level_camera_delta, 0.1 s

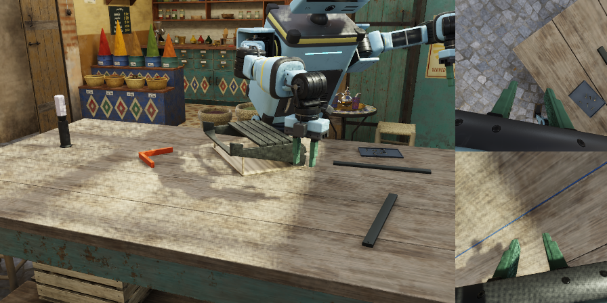R 209 386 1070, -1 100 0, 78 0 -62, 37. L 841 245 1514, 9 97 -24, -93 0 -37, 44. Base. Camera 498, 0 32 95, 100 1 0

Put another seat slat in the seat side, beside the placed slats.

R498500500500500500500 L498499500500500500500 B503504503
